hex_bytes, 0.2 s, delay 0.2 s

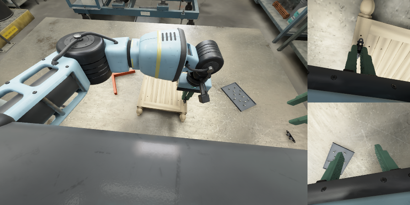R 465 335 140, 0 100 0, -43 0 -90, 66. L 142 423 247, -2 100 0, -99 -2 14, 9. Base. Head 5 63. Camera 1247, 0 89 46, 100 0 0

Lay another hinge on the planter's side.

80080080080080080066E80C7FF84E81C7FB81CF2B800800800800800
